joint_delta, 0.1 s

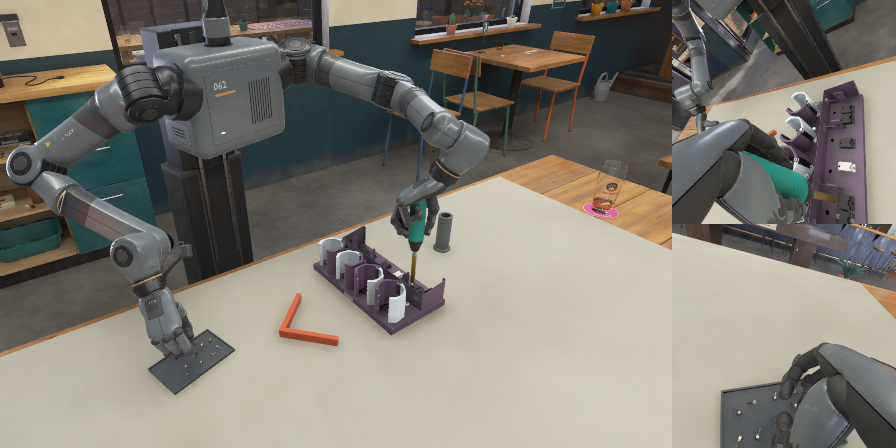R joints -42 50 -3 127 17 -44 72, 363 -384 39, 10 33 -94, 81 -57 -11, 4, tips 17 32 108, 25 61 109, 6 44 75, -13 41 66. L joints 71 34 -58 67 106 -97 -106, 599 77 194, 15 -3 -99, 86 50 11, 28, tips 17 -25 123, 26 -70 125, 6 -69 124, -14 -43 56. Torso joints 679. Base. Camera 1042 -695 731, -57 64 -51, 75 66 -1

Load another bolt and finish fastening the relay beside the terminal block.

R507467482478420488505501t500500500i500500500m500500500r500500500 L499502500505499502502485t503473491i500514496m499511496r500501501 B500500500
